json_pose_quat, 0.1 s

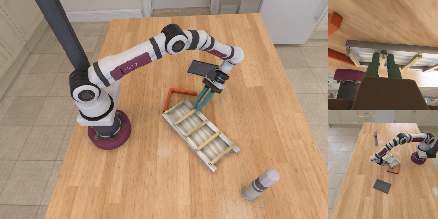R 365 100 796, -53 -42 -74, 62 -78 0, 14. Camera 282 -392 1489, -7 57 -82, 100 3 -6
{"arm": {"position": [0.365, 0.100, 0.796], "rotation": [0.120, 0.880, 0.307, -0.342], "gripper": 0.014}}

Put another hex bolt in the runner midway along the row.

{"arm": {"position": [0.366, 0.105, 0.814], "rotation": [0.109, 0.877, 0.325, -0.336]}}
